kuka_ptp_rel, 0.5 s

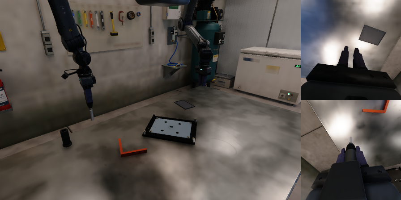R joints -31 86 -72 106 13 -18 6, -32 -493 253, 0 0 -100, 98 -19 0, 32. L joints -41 22 -10 111 -20 -64 126, 141 251 210, -1 1 -100, -100 9 1, 19. Torso joints 773. Base. Camera 814 -782 608, -70 58 -40, 64 77 -1

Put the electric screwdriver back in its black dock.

R: PTP_REL {A1 -3.28, A2 -1.24, A3 -3.15, A4 -16.20, A5 5.51, A6 14.75, A7 -8.27}
R: GRIP(21.8)
L: PTP_REL {A1 0.03, A2 -0.02, A3 0.06, A4 -0.01, A5 -0.06, A6 -0.01, A7 0.00}
